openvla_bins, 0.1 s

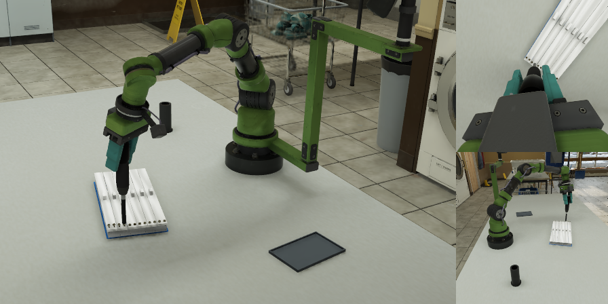R -239 19 1423, -28 81 51, 49 -34 80, 36. Camera 1538, 3 -92 -40

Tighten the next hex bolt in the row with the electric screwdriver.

128 128 128 128 128 128 0
